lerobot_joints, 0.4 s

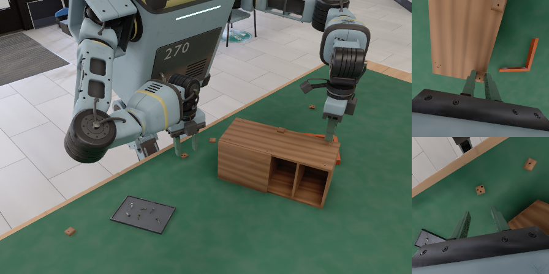R joints 81 41 -98 142 53 -92 -64, 240 -141 62, 0 0 -100, 24 97 0, 46. L joints 108 19 -92 75 88 -86 -103, 569 93 169, 0 0 -100, -35 94 0, 20. Torso joints 445. Base. Camera 945 -726 752, -59 56 -58, 69 72 -1
{"right_j1.pos": 81.1, "right_j2.pos": 40.9, "right_j3.pos": -97.8, "right_j4.pos": 142.1, "right_j5.pos": 53.3, "right_j6.pos": -91.7, "right_j7.pos": -63.6, "right_grip.pos": 42, "left_j1.pos": 108.5, "left_j2.pos": 18.8, "left_j3.pos": -92.1, "left_j4.pos": 75.1, "left_j5.pos": 87.5, "left_j6.pos": -86.3, "left_j7.pos": -103.2, "left_grip.pos": 18, "t1.pos": 445.3, "forward.pos": 0.0, "left.pos": 0.0, "turn_left.pos": 0.0}

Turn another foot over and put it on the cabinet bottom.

{"right_j1.pos": 77.5, "right_j2.pos": 37.4, "right_j3.pos": -102.6, "right_j4.pos": 140.5, "right_j5.pos": 46.7, "right_j6.pos": -91.2, "right_j7.pos": -64.9, "right_grip.pos": 42, "left_j1.pos": 108.5, "left_j2.pos": 18.8, "left_j3.pos": -92.1, "left_j4.pos": 75.1, "left_j5.pos": 87.5, "left_j6.pos": -86.2, "left_j7.pos": -103.2, "left_grip.pos": 9, "t1.pos": 445.4, "forward.pos": 0.0, "left.pos": 0.1, "turn_left.pos": 0.0}
